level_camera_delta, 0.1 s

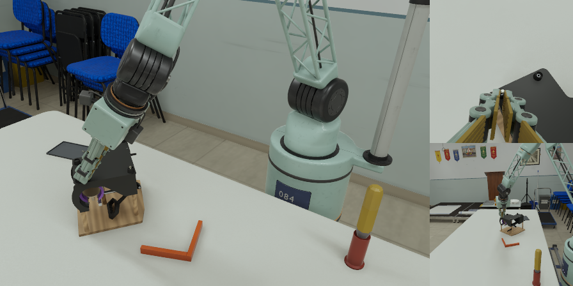R -309 504 729, -52 84 14, 24 -2 97, 6. Base. Camera 1461, 1 49 87, 100 -2 0

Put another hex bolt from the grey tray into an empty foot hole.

R500502500500500500500 B500500500
